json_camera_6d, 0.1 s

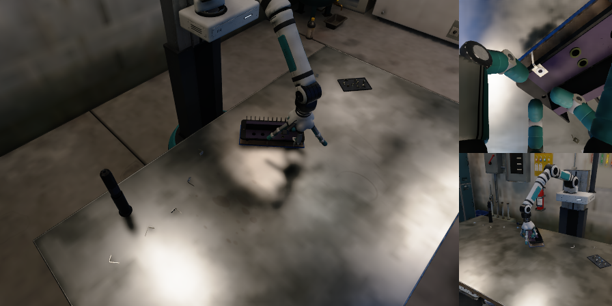R 278 -72 1246, 3 54 84, 15 -84 53, 35, tips 0 -25 133, 112 -36 129, 15 21 133, -15 21 132, -109 -35 132. Base. Camera 973, -1 -65 -76
{"arm": {"position": [0.278, -0.072, 1.246], "rotation": [-0.989, -0.106, 0.107, 0.147, -0.836, 0.529], "gripper": 0.035, "thumb": [0.000, -0.025, 0.133], "index": [0.112, -0.036, 0.129], "middle": [0.015, 0.021, 0.133], "ring": [-0.015, 0.021, 0.132], "little": [-0.109, -0.035, 0.132]}, "base": [0.000, 0.000, 0.000]}

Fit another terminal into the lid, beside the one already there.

{"arm": {"position": [0.277, -0.070, 1.249], "rotation": [-0.990, -0.100, 0.101, 0.138, -0.837, 0.530], "gripper": 0.032, "thumb": [0.000, -0.023, 0.132], "index": [0.112, -0.036, 0.130], "middle": [0.015, 0.020, 0.133], "ring": [-0.015, 0.020, 0.132], "little": [-0.113, -0.036, 0.129]}, "base": [0.000, 0.000, 0.000]}
